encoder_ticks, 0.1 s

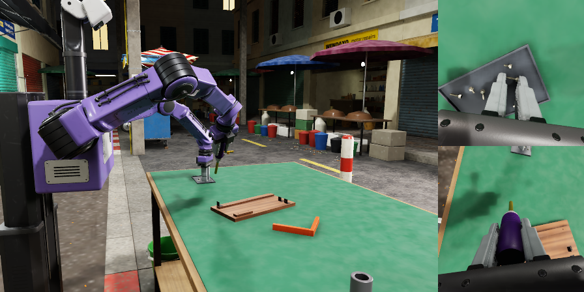R joints 121 10 58 82 -11 -47 118, 519 125 999, 0 64 -77, 91 31 26, 32. L joints 109 26 -23 57 35 -61 121, 533 568 775, 0 0 -100, -52 -85 0, 18. Torso joints 696. Base. Camera 269 -1093 1203, 20 97 -15, 98 -20 0
3423,2158,2710,2984,1922,1508,3394,32,3284,2343,1781,2692,2447,1356,3430,18,696,0,0,2048

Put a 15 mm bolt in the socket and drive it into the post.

3424,2160,2710,2986,1922,1509,3393,22,3299,2337,1775,2720,2443,1369,3422,14,696,0,0,2048
